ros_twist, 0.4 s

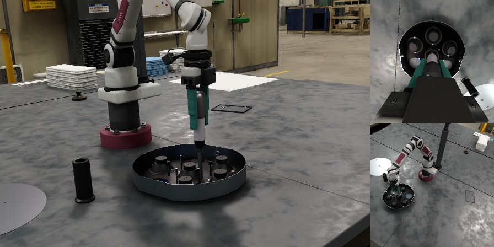R 433 -63 157, -1 0 -100, 21 -98 0, 35. Camera 1169 -741 435, -73 63 -27, 66 75 -5

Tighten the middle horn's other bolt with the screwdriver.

twist: {linear: {x: 0.000, y: 0.000, z: 0.018}, angular: {x: 0.00, y: 0.00, z: 0.00}}
gripper: {position: 0.000}
